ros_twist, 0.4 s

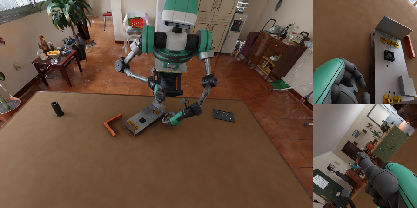R 482 -48 978, 48 87 7, 87 -49 9, 0, tips 67 94 79, 21 40 73, 5 34 62, -11 33 62, -28 43 72. L 514 -69 810, -61 -62 -50, -79 49 37, 1, tips 17 -35 106, 18 -59 108, 6 -43 74, -10 -41 66, -21 -39 59. Base. Camera 1157 -175 1515, -74 5 -68, 1 100 7

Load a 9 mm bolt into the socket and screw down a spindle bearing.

right_twist: {linear: {x: -0.001, y: -0.003, z: 0.002}, angular: {x: 0.00, y: 0.00, z: 0.00}}
right_gripper: {position: 0.000}
right_thumb: {thumb_x: 0.000, thumb_y: 0.000, thumb_z: 0.000}
right_index: {index_x: 0.000, index_y: 0.000, index_z: 0.000}
right_middle: {middle_x: 0.000, middle_y: 0.000, middle_z: 0.000}
right_ring: {ring_x: 0.000, ring_y: 0.000, ring_z: 0.000}
right_little: {little_x: 0.000, little_y: 0.000, little_z: 0.000}
left_twist: {linear: {x: 0.000, y: 0.000, z: 0.000}, angular: {x: 0.00, y: 0.00, z: 0.00}}
left_gripper: {position: 0.001}
left_thumb: {thumb_x: 0.000, thumb_y: 0.000, thumb_z: 0.000}
left_index: {index_x: 0.000, index_y: 0.000, index_z: 0.000}
left_middle: {middle_x: 0.000, middle_y: 0.000, middle_z: 0.000}
left_ring: {ring_x: 0.000, ring_y: 0.000, ring_z: 0.000}
left_little: {little_x: 0.000, little_y: 0.000, little_z: 0.000}
cmd_vel: {linear: {x: 0.000, y: 0.000}, angular: {z: 0.000}}
